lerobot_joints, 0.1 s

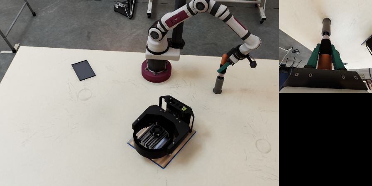R joints -67 37 86 -25 100 159, 116 332 165, -26 -37 -89, 82 -57 0, 35. Camera 1338 30 1267, -68 -6 -73, -9 100 0
{"j1.pos": -67.2, "j2.pos": 37.4, "j3.pos": 85.6, "j4.pos": -25.3, "j5.pos": 100.0, "j6.pos": 158.9, "grip.pos": 44}

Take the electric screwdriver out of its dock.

{"j1.pos": -67.2, "j2.pos": 34.7, "j3.pos": 82.8, "j4.pos": -28.9, "j5.pos": 107.7, "j6.pos": 155.8, "grip.pos": 0}
